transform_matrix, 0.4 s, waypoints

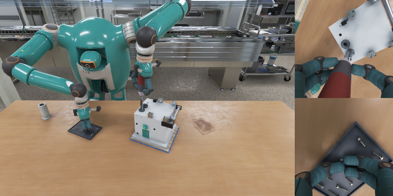R 413 6 2, 1 0 -100, 93 35 0, 0, tips 0 -8 129, 12 7 130, -12 7 130. L 439 297 250, -12 -8 -99, 83 54 -14, 21, tips 0 19 129, 12 -17 130, -12 -21 130. Base. Camera 1057 323 607, -84 0 -54, 0 100 0
right matrix: -0.355 0.935 0.006 0.413 0.935 0.355 -0.003 0.006 -0.005 0.005 -1.000 0.002; gripper: 0.000; thumb: 0.000 -0.008 0.129; index: 0.012 0.007 0.130; middle: -0.012 0.007 0.130
left matrix: -0.547 0.828 -0.119 0.439 0.837 0.541 -0.081 0.297 -0.002 -0.144 -0.990 0.250; gripper: 0.021; thumb: 0.000 0.019 0.129; index: 0.012 -0.017 0.130; middle: -0.012 -0.021 0.130
base: 0.000 0.000 0.000

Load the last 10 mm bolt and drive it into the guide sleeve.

right matrix: -0.355 0.935 0.005 0.413 0.935 0.355 -0.004 0.006 -0.005 0.003 -1.000 0.001; thumb: 0.000 -0.006 0.128; index: 0.012 0.005 0.129; middle: -0.012 0.004 0.129
left matrix: -0.547 0.828 -0.119 0.439 0.837 0.541 -0.083 0.297 -0.004 -0.145 -0.989 0.247; gripper: 0.006; thumb: 0.000 0.008 0.122; index: 0.012 -0.005 0.124; middle: -0.012 -0.011 0.125
